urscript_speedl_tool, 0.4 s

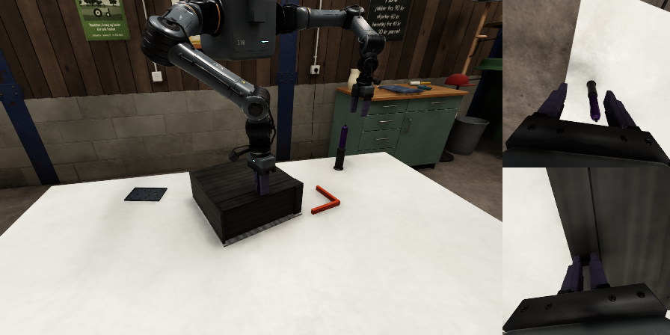R 28 438 683, 5 100 -8, -50 10 86, 17. L 505 313 1154, 0 100 0, 27 0 -96, 68. Base. Camera 581, -1 46 89, 100 2 0

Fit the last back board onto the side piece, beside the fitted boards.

speedl(in_tool([0.007, 0.006, -0.001, 0.00, 0.00, 0.00]), a=5) # right
rq_move(255) # right
speedl(in_tool([0.000, 0.000, 0.000, 0.00, 0.00, 0.00]), a=5) # left
rq_move(71) # left
set_base([0.000, 0.000, 0.000])
